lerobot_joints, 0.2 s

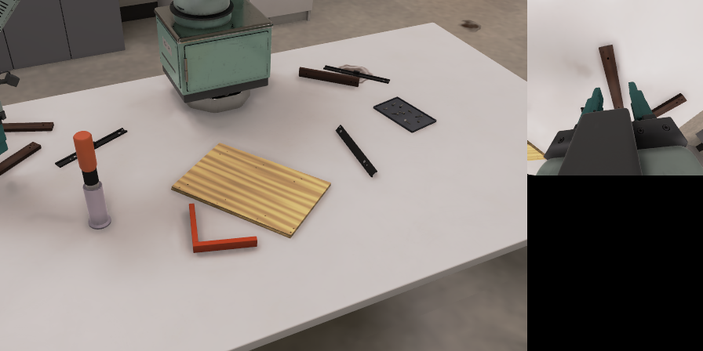R joints 71 63 -12 77 16 42 -34, 123 -596 74, 0 0 -100, -81 -58 0, 48. Camera 1382 -508 884, -70 34 -63, 42 91 2
{"j1.pos": 70.9, "j2.pos": 62.6, "j3.pos": -11.6, "j4.pos": 77.4, "j5.pos": 15.7, "j6.pos": 41.8, "j7.pos": -33.9, "grip.pos": 52}

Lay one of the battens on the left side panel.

{"j1.pos": 71.0, "j2.pos": 63.0, "j3.pos": -11.3, "j4.pos": 78.2, "j5.pos": 15.8, "j6.pos": 40.6, "j7.pos": -34.1, "grip.pos": 52}
